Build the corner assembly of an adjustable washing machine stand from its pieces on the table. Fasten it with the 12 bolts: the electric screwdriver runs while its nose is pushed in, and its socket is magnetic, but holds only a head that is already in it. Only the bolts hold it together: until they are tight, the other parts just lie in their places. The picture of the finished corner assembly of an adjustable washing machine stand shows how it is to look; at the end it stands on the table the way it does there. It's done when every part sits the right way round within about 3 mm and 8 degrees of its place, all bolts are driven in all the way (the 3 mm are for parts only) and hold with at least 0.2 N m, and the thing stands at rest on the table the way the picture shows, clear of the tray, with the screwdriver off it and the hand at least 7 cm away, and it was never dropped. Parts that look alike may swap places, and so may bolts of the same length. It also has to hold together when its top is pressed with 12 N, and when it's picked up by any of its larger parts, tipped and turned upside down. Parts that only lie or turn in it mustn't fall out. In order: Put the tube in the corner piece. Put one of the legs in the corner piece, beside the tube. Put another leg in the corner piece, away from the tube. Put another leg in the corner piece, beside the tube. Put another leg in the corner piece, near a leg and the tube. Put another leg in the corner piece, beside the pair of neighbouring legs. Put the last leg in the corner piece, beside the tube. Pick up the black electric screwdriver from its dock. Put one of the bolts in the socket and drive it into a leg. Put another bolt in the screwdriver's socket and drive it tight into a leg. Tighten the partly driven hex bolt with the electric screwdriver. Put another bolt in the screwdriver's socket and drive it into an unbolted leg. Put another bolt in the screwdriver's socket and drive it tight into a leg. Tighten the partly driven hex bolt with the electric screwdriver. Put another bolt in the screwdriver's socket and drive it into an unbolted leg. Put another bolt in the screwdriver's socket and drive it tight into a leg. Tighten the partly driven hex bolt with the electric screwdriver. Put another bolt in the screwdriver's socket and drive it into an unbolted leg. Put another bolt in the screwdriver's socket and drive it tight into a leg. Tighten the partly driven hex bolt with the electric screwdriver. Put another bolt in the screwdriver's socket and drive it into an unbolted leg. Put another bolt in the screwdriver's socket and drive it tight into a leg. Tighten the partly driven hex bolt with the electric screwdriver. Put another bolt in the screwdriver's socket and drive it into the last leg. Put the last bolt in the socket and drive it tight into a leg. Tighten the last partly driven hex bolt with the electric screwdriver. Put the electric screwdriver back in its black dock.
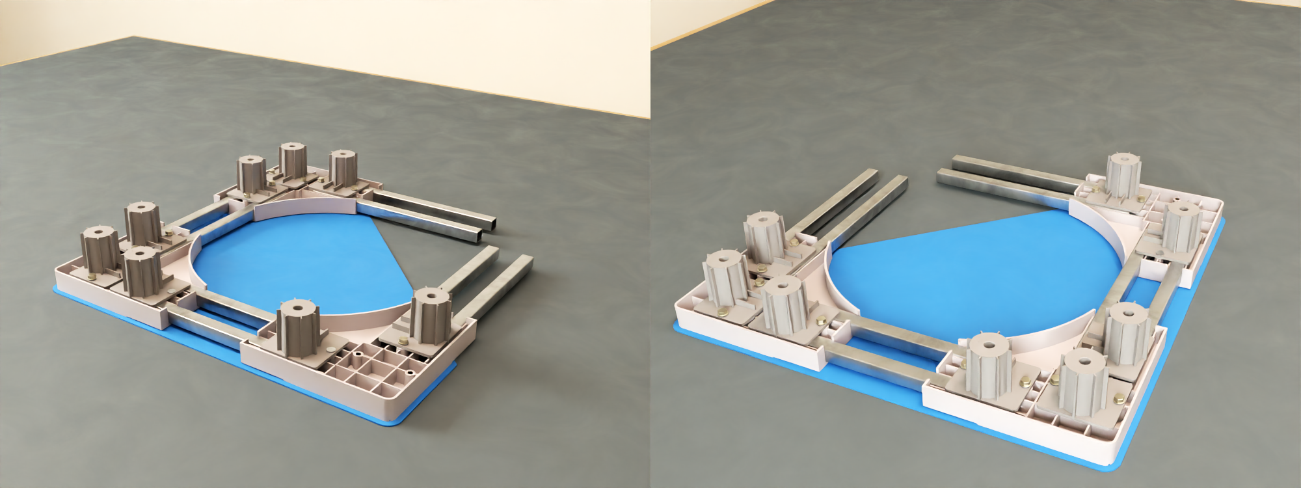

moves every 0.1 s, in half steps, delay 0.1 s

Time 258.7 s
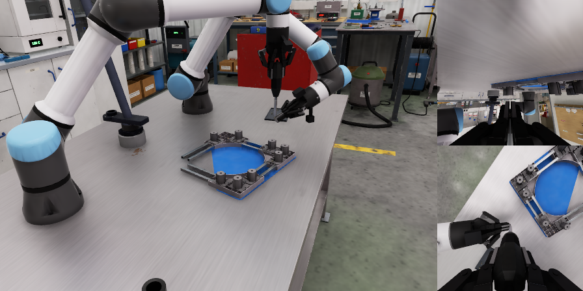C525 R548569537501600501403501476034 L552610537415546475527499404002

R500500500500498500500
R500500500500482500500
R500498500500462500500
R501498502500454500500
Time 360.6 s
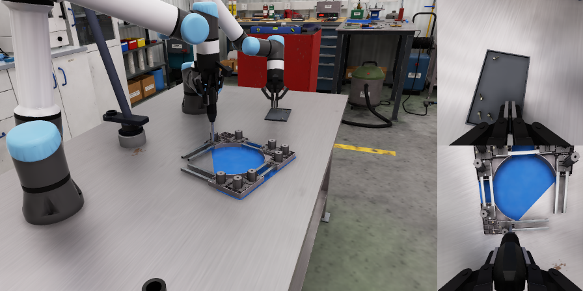C525 R490584520500600501433501426034 L559621605495592461401501515002

R501500497500430500500
R501502497500428500500
R503500501500428500500
R501500502499426498500
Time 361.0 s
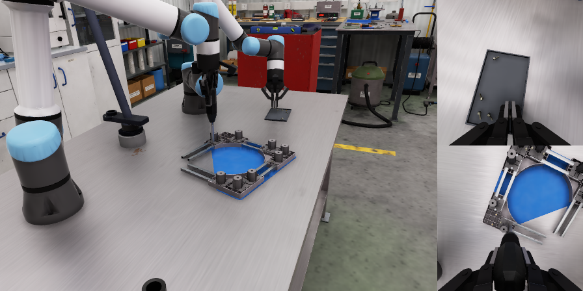C525 R490585520499600501477501403034 L559621605495592461401501515002

R497498502499428498500
R496498501501428497500
R499498496502430499500
R502498496501440502500
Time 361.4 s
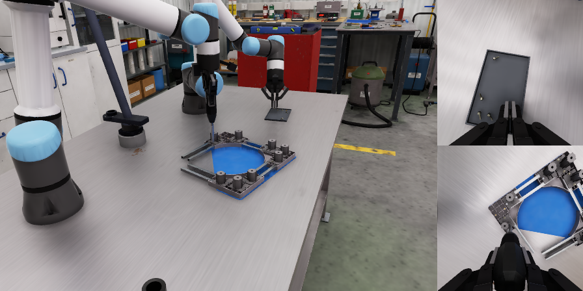C525 R490585520499600500532500405034 L559621605495592461401501515002

R506498501500458500500
R502498503498488501500
R496498505500536500500
R494498502501572497500
